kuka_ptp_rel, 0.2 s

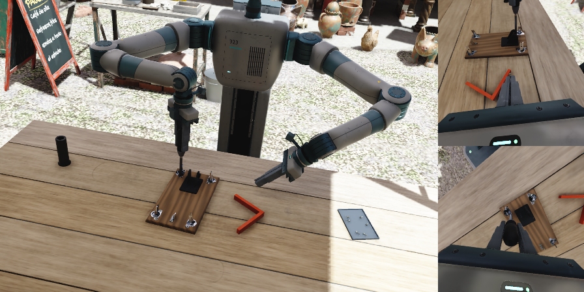R joints 88 38 -88 115 -91 91 -61, 538 -158 158, 0 0 -100, 68 74 0, 33. L joints 80 51 -98 101 118 -46 125, 587 141 92, -1 -69 -73, -100 -2 3, 2. Torso joints 664. Base. Camera 1760 149 982, -83 -12 -54, -19 98 8

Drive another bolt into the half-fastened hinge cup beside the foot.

R: PTP_REL {A1 0.01, A2 0.01, A3 0.01, A4 0.05, A5 -0.01, A6 0.00, A7 0.04}
R: GRIP(22.7)
L: PTP_REL {A1 -1.87, A2 -2.27, A3 1.66, A4 -0.33, A5 0.60, A6 2.20, A7 -1.03}
L: GRIP(0.0)
